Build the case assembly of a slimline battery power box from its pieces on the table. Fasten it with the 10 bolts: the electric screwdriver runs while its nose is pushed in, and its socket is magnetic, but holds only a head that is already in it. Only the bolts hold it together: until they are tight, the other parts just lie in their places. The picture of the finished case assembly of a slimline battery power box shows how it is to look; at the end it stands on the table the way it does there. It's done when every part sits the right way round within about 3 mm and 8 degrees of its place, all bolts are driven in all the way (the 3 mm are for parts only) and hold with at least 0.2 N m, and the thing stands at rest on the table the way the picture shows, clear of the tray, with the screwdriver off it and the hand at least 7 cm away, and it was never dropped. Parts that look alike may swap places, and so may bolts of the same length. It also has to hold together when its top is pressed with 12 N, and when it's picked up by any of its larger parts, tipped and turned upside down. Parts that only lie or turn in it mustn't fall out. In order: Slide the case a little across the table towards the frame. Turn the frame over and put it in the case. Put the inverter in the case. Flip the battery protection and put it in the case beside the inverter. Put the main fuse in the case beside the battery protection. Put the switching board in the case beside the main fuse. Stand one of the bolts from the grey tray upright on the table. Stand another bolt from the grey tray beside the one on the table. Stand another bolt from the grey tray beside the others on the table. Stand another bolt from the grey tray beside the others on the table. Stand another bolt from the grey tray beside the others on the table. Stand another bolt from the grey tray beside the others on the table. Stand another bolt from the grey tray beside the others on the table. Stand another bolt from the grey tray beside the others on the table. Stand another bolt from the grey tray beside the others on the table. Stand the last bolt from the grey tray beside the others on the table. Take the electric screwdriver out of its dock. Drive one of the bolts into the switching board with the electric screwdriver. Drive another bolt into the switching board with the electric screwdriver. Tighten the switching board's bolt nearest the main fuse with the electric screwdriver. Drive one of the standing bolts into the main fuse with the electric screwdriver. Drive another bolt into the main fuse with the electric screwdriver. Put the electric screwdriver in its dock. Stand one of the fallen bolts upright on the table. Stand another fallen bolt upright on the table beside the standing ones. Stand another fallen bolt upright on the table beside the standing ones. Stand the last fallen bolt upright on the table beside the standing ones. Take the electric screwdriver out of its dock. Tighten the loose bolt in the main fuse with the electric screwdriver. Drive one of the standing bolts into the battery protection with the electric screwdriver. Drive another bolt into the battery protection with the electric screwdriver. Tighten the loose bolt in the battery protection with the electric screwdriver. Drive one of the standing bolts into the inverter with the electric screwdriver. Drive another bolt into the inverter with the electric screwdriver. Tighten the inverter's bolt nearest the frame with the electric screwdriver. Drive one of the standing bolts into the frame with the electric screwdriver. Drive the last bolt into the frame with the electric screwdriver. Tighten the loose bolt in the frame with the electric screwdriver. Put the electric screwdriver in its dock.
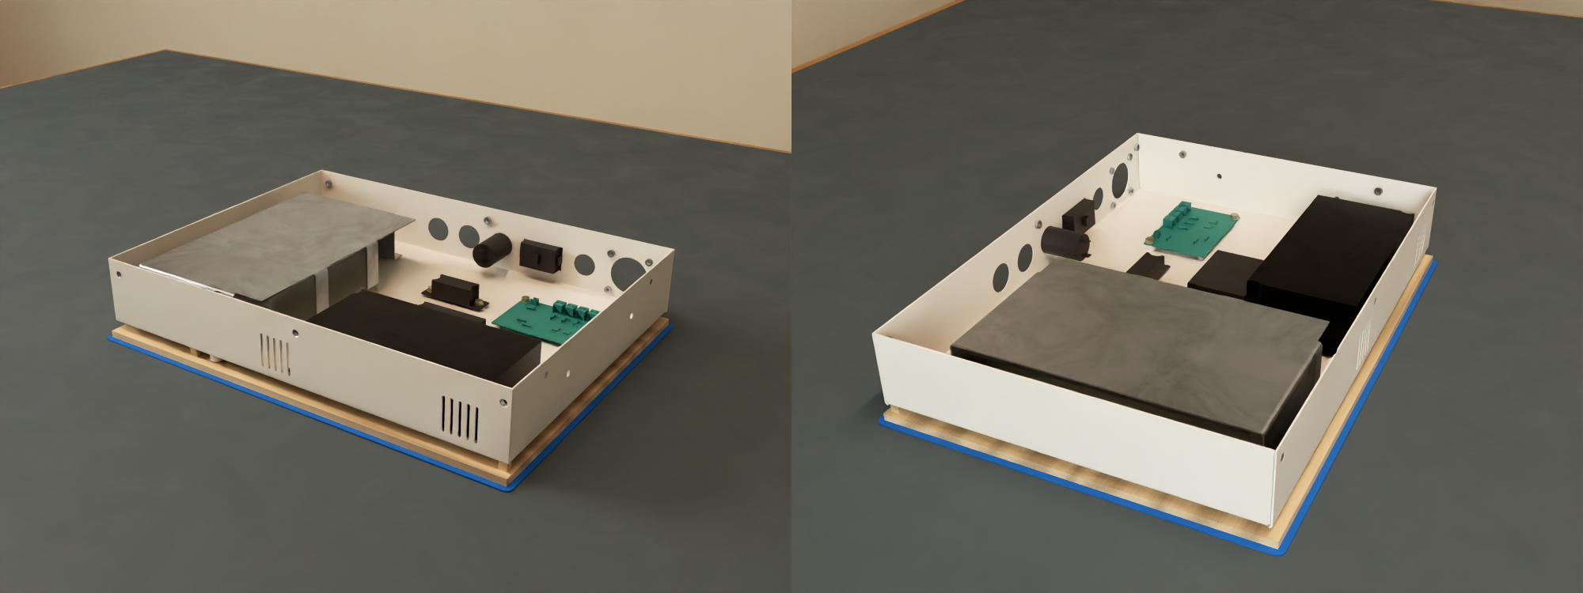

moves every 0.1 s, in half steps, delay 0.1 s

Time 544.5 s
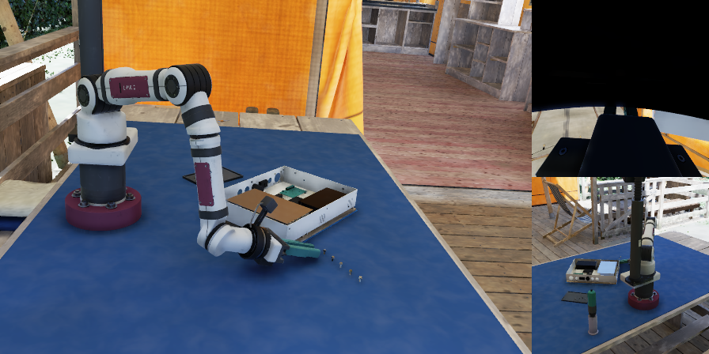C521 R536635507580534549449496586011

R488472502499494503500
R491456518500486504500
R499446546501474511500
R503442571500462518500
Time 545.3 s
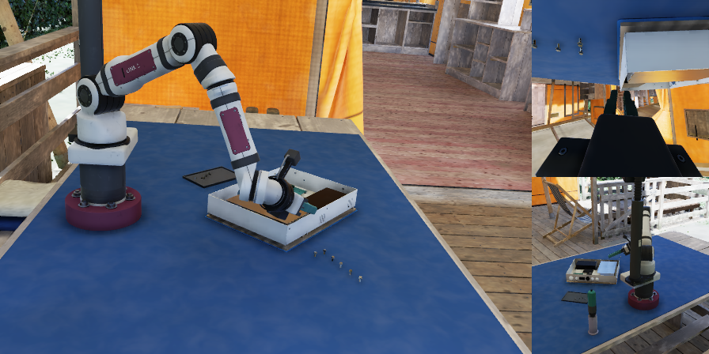C521 R533617528546549574421486559011

R485480600486450521500
R479482599483450520500
R476484596482452518500
R472488594479452516500
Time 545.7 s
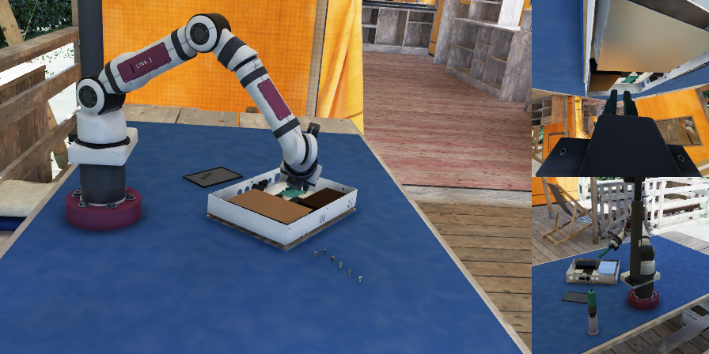C521 R529613549509562578407477530011

R467490592475452513500
R464492591473452509500
R459494589473454505500
R452498586472456503500
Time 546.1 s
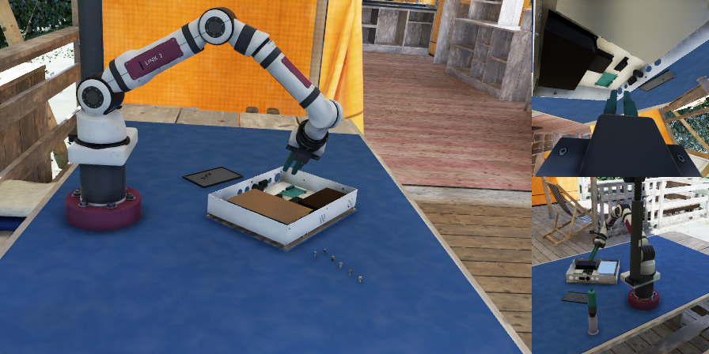C521 R522611568478576561404471501011

R446500582472456499500
R441502578472456494500
R440504576475456491500
R440504576476458488500
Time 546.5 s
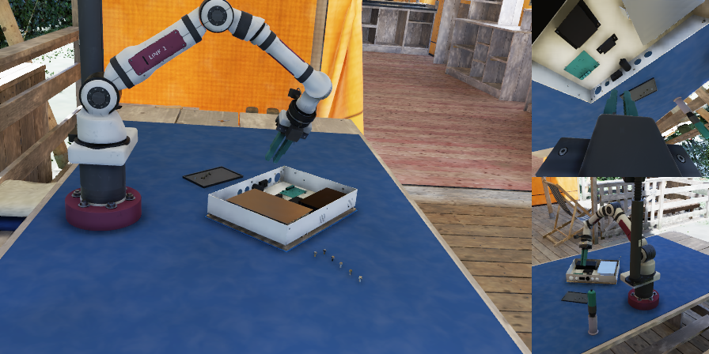C521 R510612586464588532407471475011

R437506574477458483500
R431508567480458479500
R429512562483460477500
R427518559487460475500
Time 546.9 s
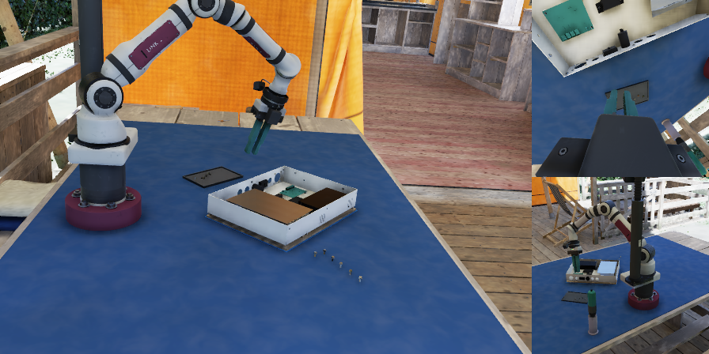C521 R494614603474597503417479448011

R425526555493460474500
R421532552498460474500
R422542545500462473500
R427552538501464477500
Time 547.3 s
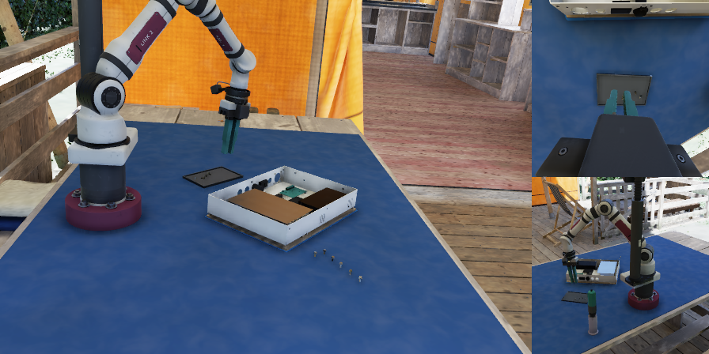C521 R479620613493600494432491428011

R442558528504472482500
R459558517505482488500
R477548508504490495500
R492532502
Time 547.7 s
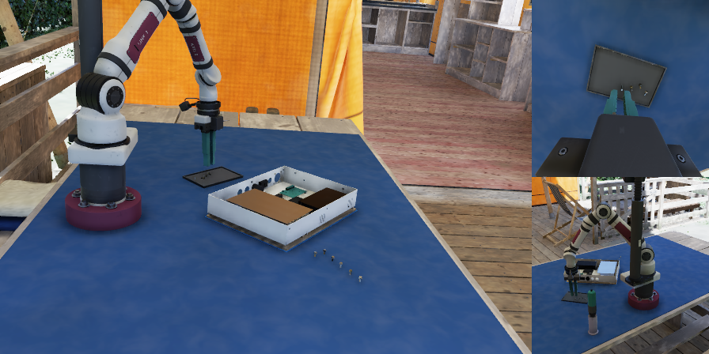C521 R468633618507600496447500415011

R499516498
hold
R500502500500500500500
hold
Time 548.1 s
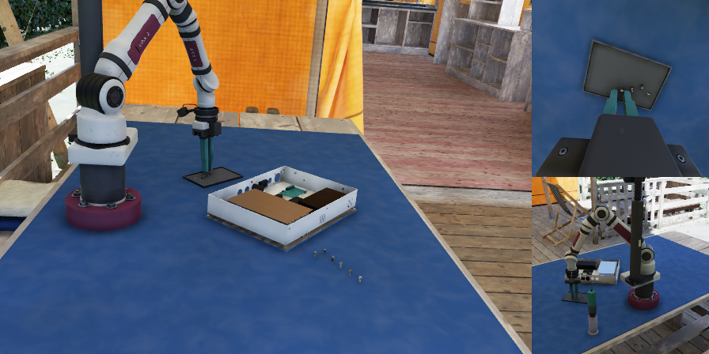C521 R467635618507600496447500415011

R500500500
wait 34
R499506498
R499512498
R499512498
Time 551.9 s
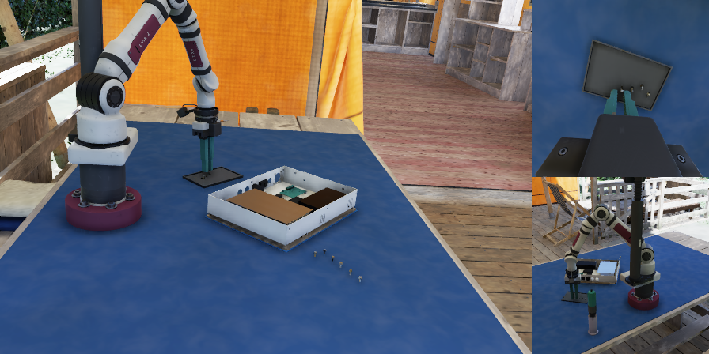C521 R467636618507600496447500415011

R500510500
hold
hold
R500502500500500500497
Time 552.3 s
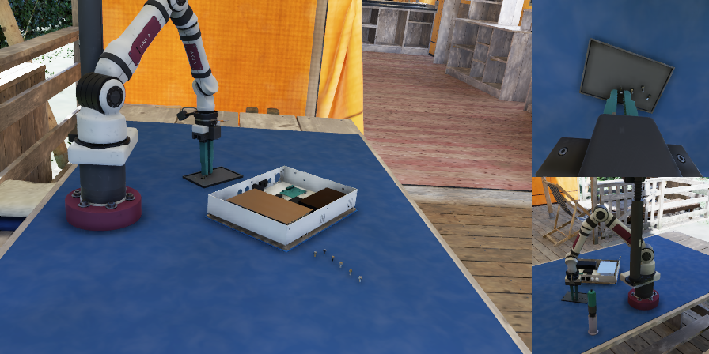C521 R467638618507600496447500415011

hold
R500502500500502500497
hold
R499502498500500500500
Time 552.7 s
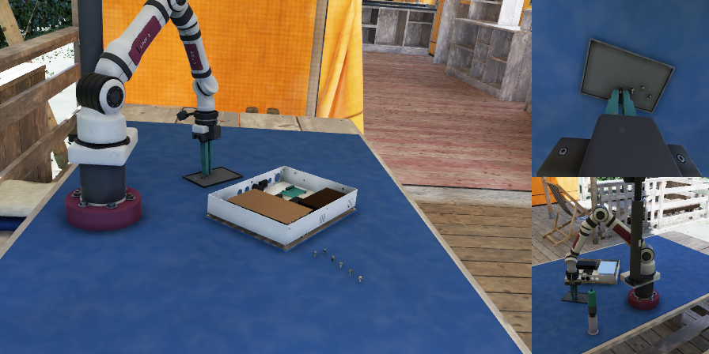C521 R467638618507600496447501415006

hold
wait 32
R500496500
R498488501
R504472498502502499500
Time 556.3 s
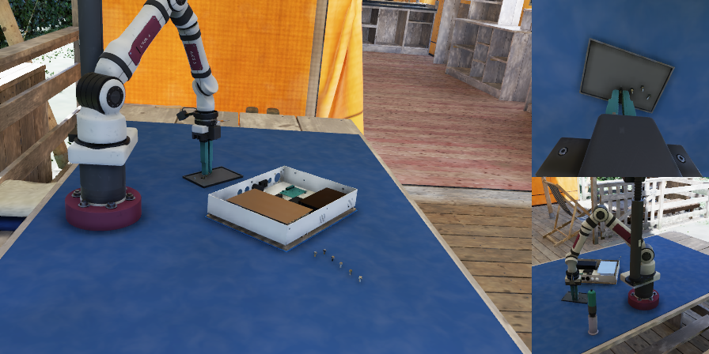C521 R467638618507600496447501415006

R512454496503506501500
R533442490508514503500
R559436478516526505500
R576438469522536507500
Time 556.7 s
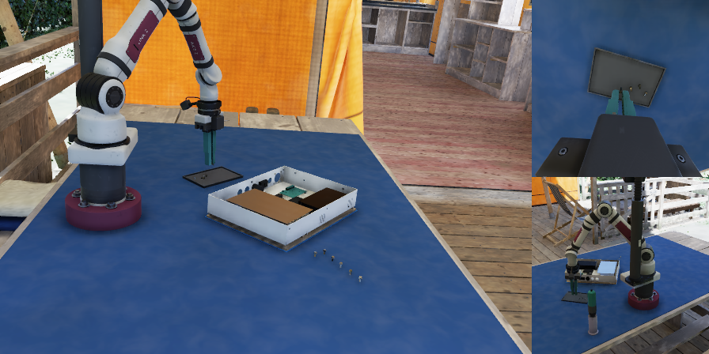C521 R471628617506600500442503419006

R586448462525540505500
R588460452527542504500
R588468445527544504500
R588476440526544502500
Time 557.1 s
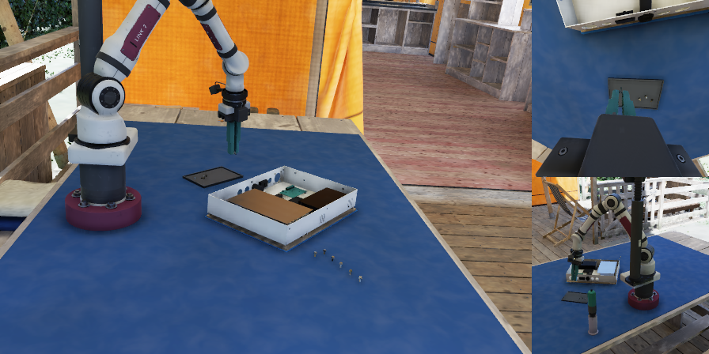C521 R488617609503598517421513440006

R584482436528542501500
R581486431527542500500
R579490427527544500500
R576494420527542500500
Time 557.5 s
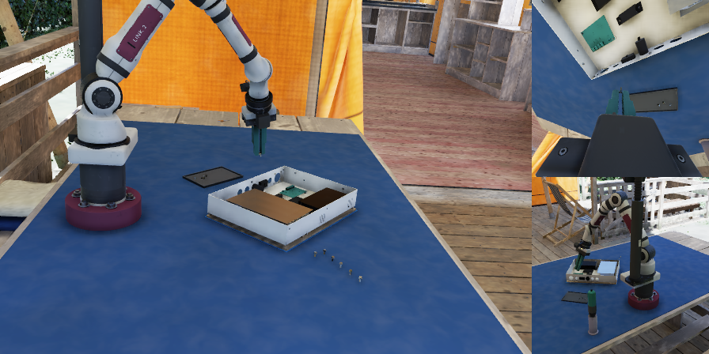C521 R506612595509593536406520472006

R573498415527542500500
R567500413526542498500
R562500411527540495500
R556502408527538495500
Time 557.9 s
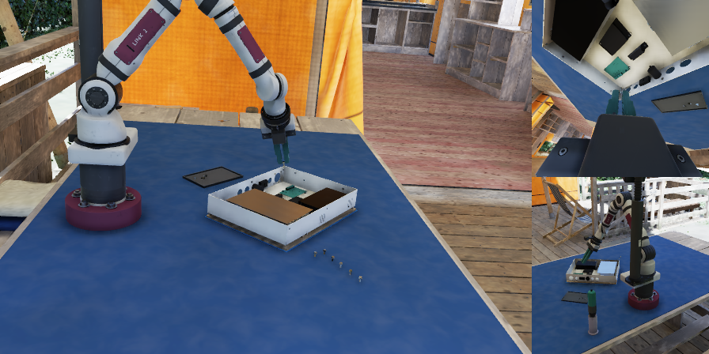C521 R521611578522583551403522507006

R551504403527538495500
R546506402527538495500
R539508398527536495500
R534512397524536494500
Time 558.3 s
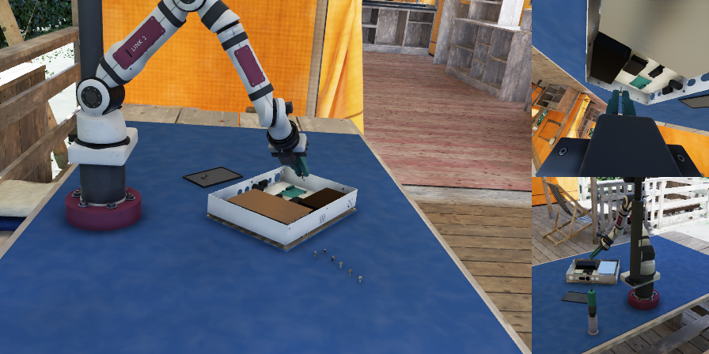C521 R532611558540570559410520538006

R529514395524536494500
R524518395525534492500
R521522394524532490500
R517528394522532491500
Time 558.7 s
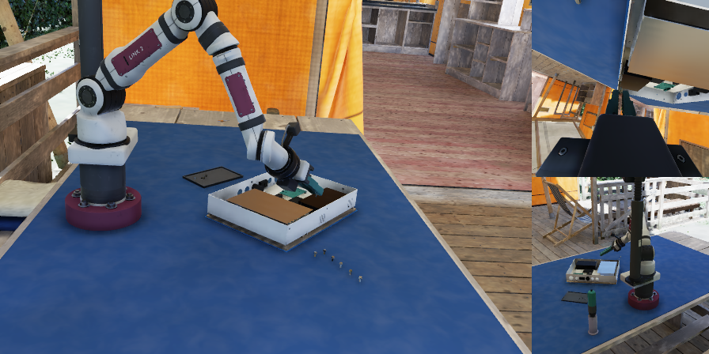C521 R539614536558556559423513563006

R511536395522530491500
R504546399522528491500
R501556402520528490500
R500562423514522493500
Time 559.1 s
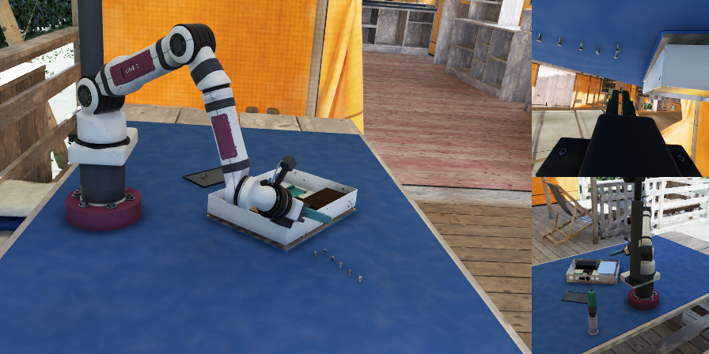C521 R542621513573542554439505579006

R500562453509514495500
R499550476
R499534489500504500500
R499518498
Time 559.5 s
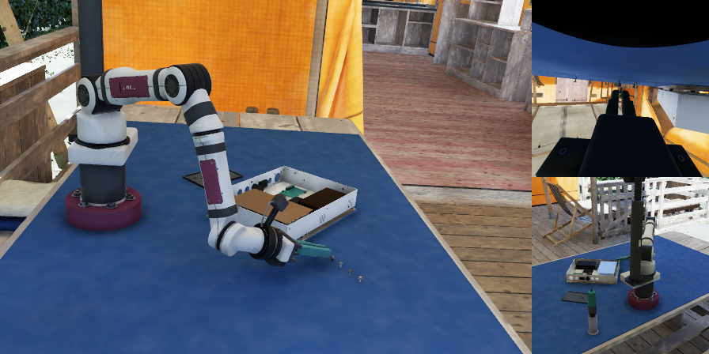C521 R542633502580534549448500585006

hold
hold
hold
hold
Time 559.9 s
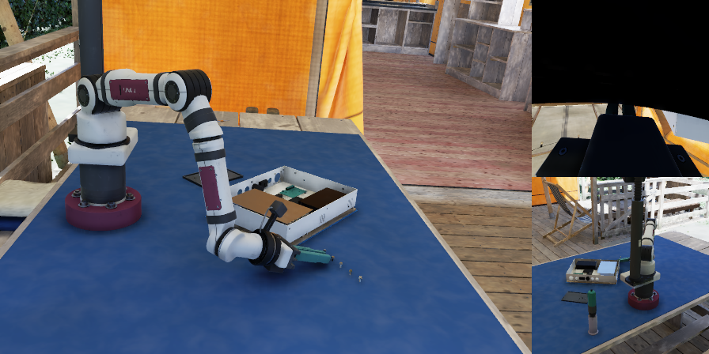C521 R542635501581534548449501586006

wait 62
R500502500500500500505
hold
hold
hold
hold
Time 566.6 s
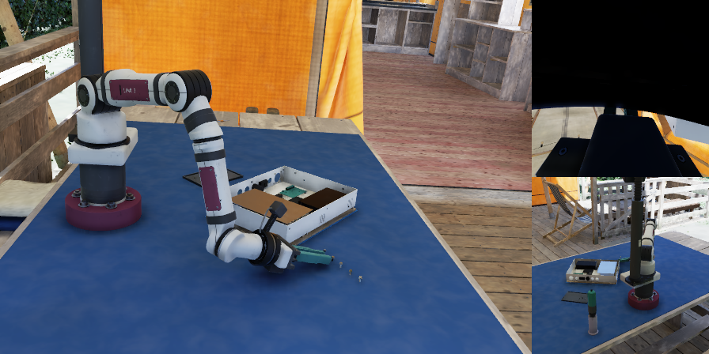C521 R542635501581534548449501586011

R497498499
R491496496
R486494491
R485490492
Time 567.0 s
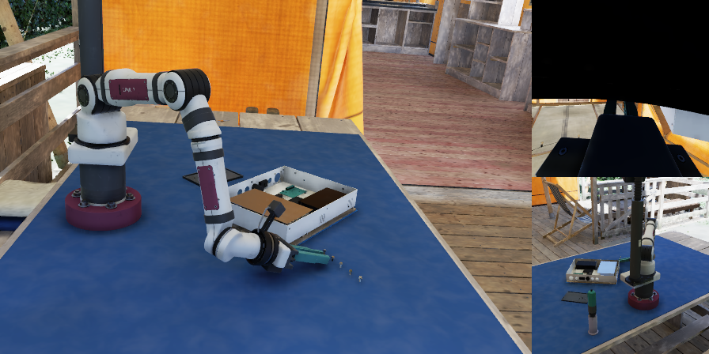C521 R540635501581534548449501586011

R486478498501498502500
R491462509500496504504
R497450533497492508500
R500446561498488513500
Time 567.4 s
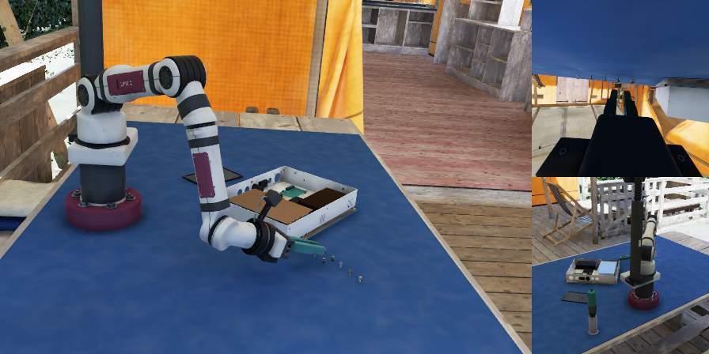C521 R538628502579536549447500585012

R500448581498484517500
R497454594497482520500
R494464600495482521500
R491470604493480522500
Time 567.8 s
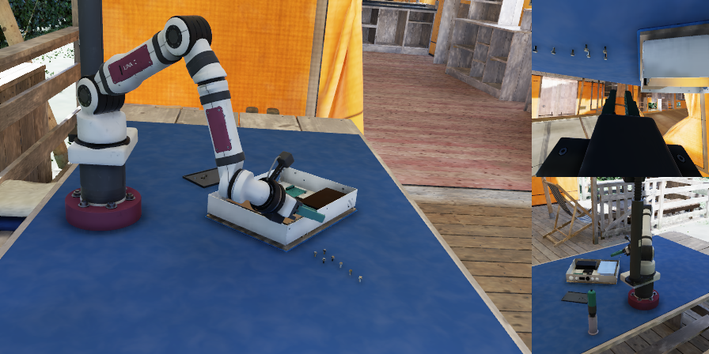C521 R537618520568548555439495579015

R485476605491480523500
R479480601491480521500
R473486600491480521500
R469488600489480522500
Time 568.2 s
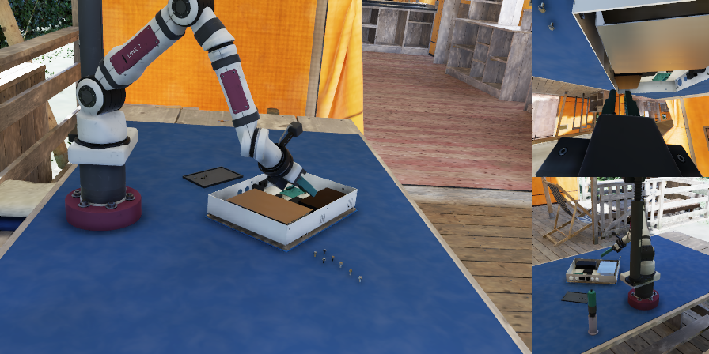C521 R533613542551562559430490571015

R466492599486480521500
R465494597485480519500
R458496596485482519500
R452496593482482518500
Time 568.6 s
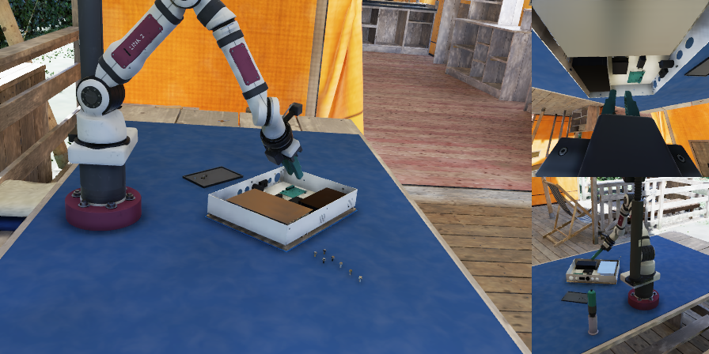C521 R526611563533575557423487562015

R444498592482480516500
R439502591482480516500
R433504584479482516500
R431504579478482514500
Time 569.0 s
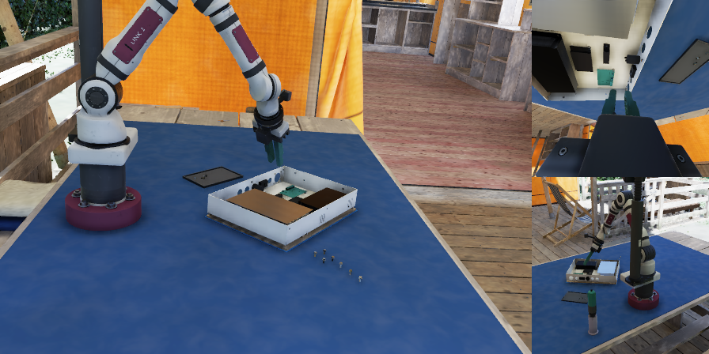C521 R513612582516587547417486553015

R427506576477482512500
R424510571476482510500
R419514565477482508500
R415516558476482506500
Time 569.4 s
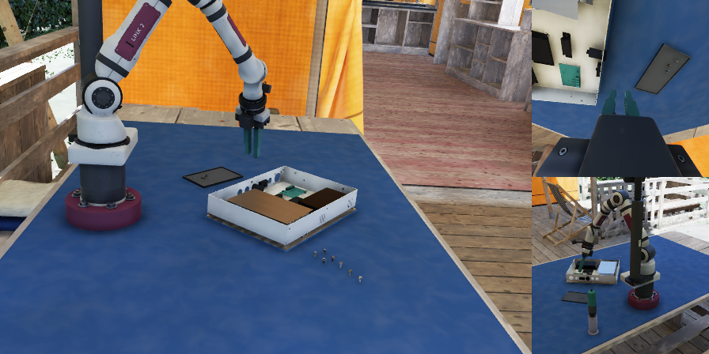C521 R497613597505595531411490545015

R415522553475484504500
R417528548475484504500
R418538541476484501500
R419548535478484500500
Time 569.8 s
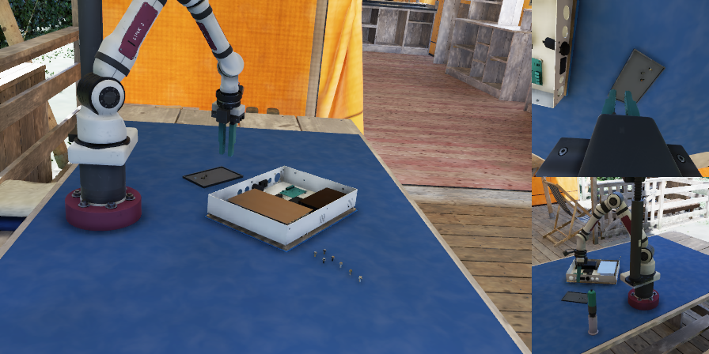C521 R479619608500599512406496535015

R433556528482488500500
R453562518487492500500
R471554509493494499500
R488538502
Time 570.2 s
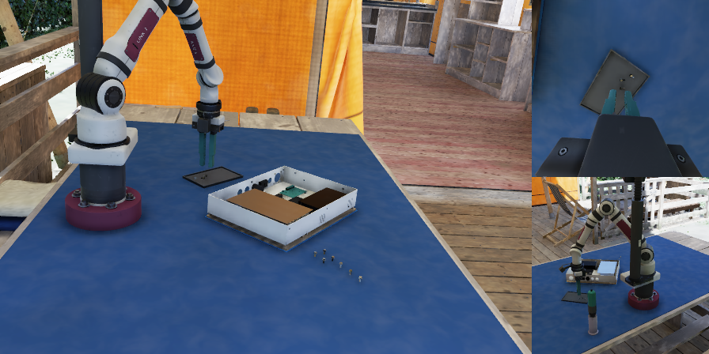C521 R466632613501600498404502527015

R496522500
hold
hold
hold
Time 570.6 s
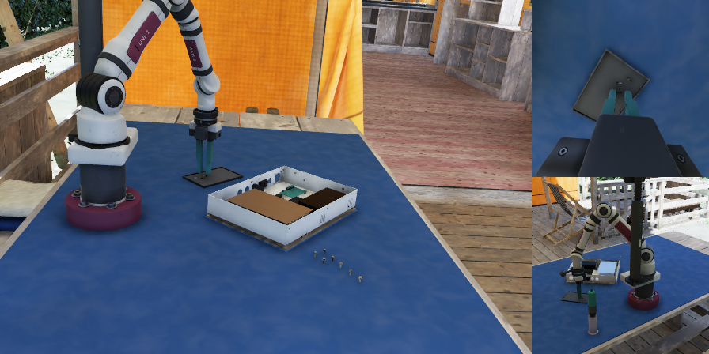C521 R466635613501600499404502527015

hold
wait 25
R503506501
R505514502
R503516501
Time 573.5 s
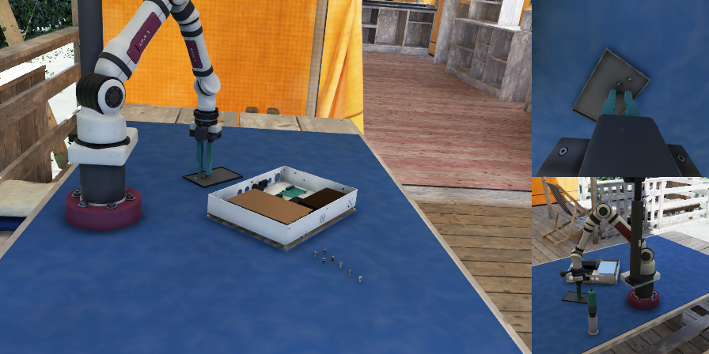C521 R466637613501600499404501527015

R500512500500498500500
R500508500
R500504500500500500497
hold
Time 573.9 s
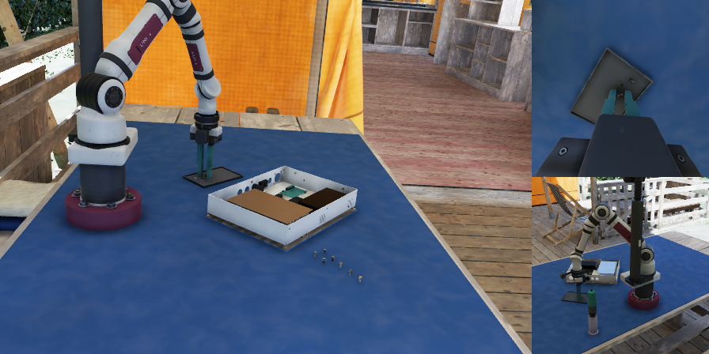C521 R466638613501600499404501526015

hold
R503504501500500500497
hold
hold
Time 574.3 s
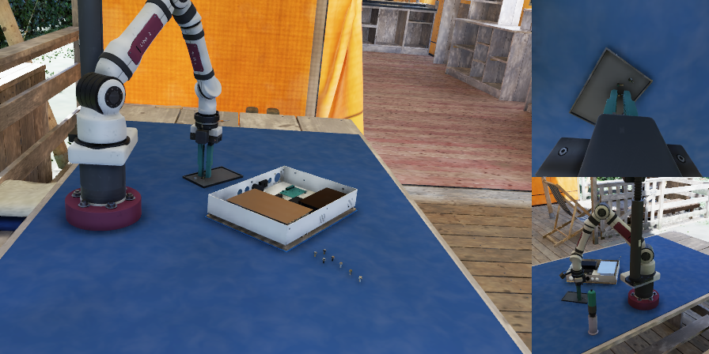C521 R466638613500600499404501527011

hold
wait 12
R504500500
R510496502
R510498502
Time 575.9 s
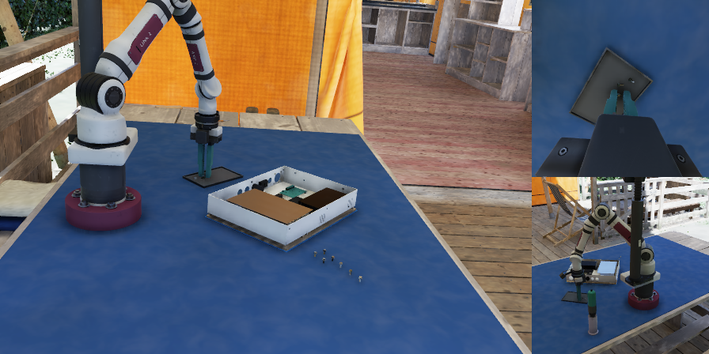C521 R466638613501600499404501527011

R507504501
R503506501
hold
hold
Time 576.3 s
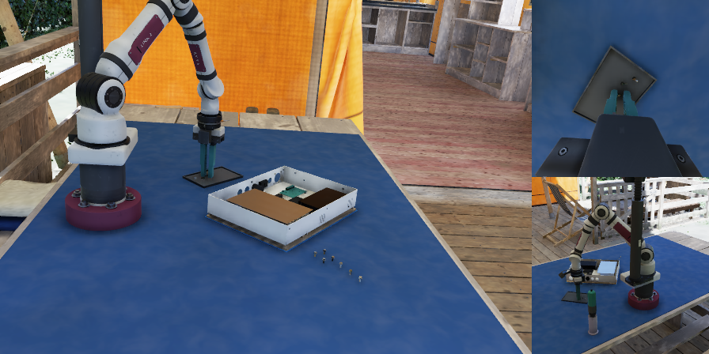C521 R468638613501600499404501526011

hold
R500504500
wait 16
R500504500500500500504
hold
hold
hold
hold
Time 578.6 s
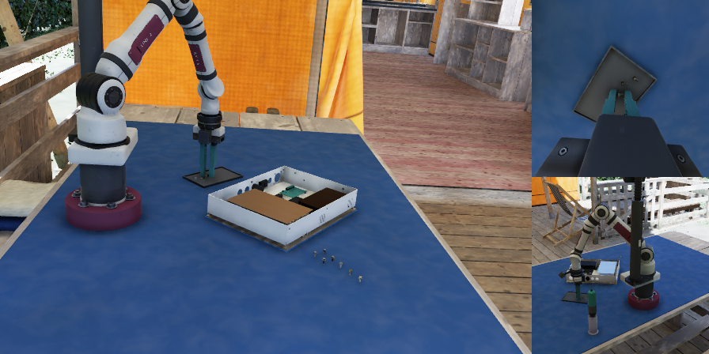C521 R468638614501600499404501526015

R500496500
R500488500
R500480500500492500500
R501478497500480500497
R501484497500464500500
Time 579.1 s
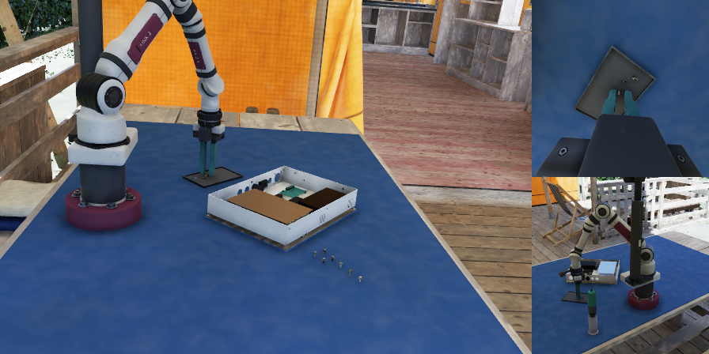C521 R468635614501600499403501524015

R501490497501452502500
R501492497501448502500
R502494499500446500500
R502496499500446500500
